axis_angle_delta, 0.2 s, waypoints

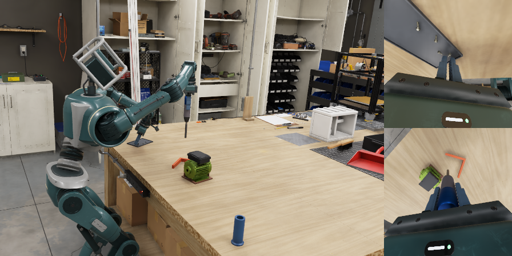R 519 -46 350, 0 0 -100, 34 94 0, 35. L 408 396 23, -34 19 -92, -48 -88 0, 7. Base. Camera -415 -1737 795, 48 83 -28, 87 -48 6

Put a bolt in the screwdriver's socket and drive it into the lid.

right position: -0.1 -0.1 0.2; gripper: 0.0
left position: 0.0 0.0 -0.6; gripper: 0.9
base: 0.0 0.0 0.0
